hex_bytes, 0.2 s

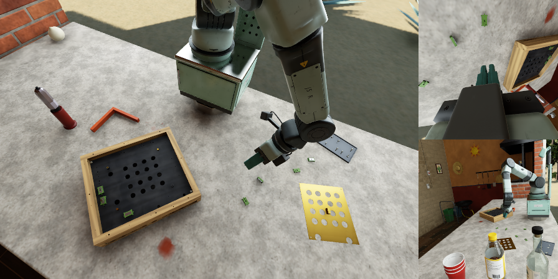R 164 529 259, -44 89 -6, -71 -39 -59, 6. Camera 644, 5 84 54, 100 -6 0

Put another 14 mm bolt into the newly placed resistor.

7399FC8F18A0812637FFF
